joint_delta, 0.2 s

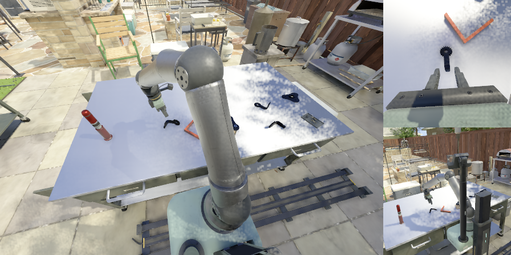R joints -13 30 14 94 -22 63 -63, 547 159 132, 3 -23 -97, -99 -16 0, 36. Torso joints 406. Base. Head -13 52. Camera 6 133 651, 60 -14 -78, -23 -97 0

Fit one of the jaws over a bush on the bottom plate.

R618493554528628435370500
